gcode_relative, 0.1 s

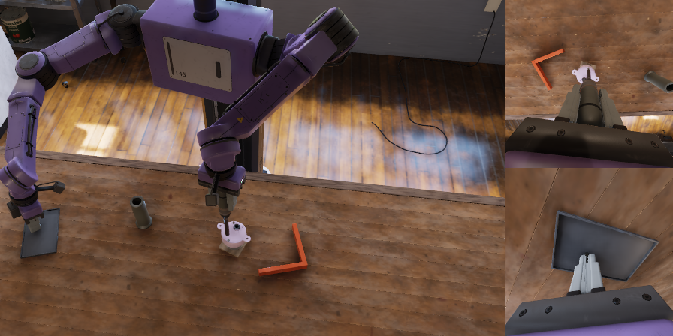R 615 -329 777, 15 -10 -98, 55 84 0, 2. L 504 220 1009, 0 0 -100, -2 -100 0, 31. Base. Camera 1067 488 1923, -58 -20 -79, -33 95 0

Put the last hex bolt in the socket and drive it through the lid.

T1 G91 G1 X-0.6 Y0.3 Z3.5 A0.0 B0.0 C0.0 S0.0
T2 G91 G1 X0.0 Y0.0 Z0.0 A0.0 B0.0 C0.0 S0.0
